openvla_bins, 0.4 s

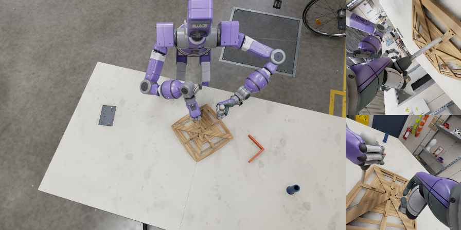R 143 9 1687, 6 40 91, 33 86 -40, 0, tips 18 36 106, 18 58 108, 7 44 74, -10 40 66. L 283 26 1632, -26 90 -34, 96 21 -18, 0, tips 35 -63 103, 20 -36 69, 5 -35 68, -9 -33 63. Base. Camera 1689, -3 -40 -92

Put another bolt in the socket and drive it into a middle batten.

131 128 128 129 124 129 0 128 128 128 128 128 128 128 128 128 128 128 128 128 129 130 128 128 128 0 128 128 128 128 128 128 128 128 128 128 127 129 128 128 128
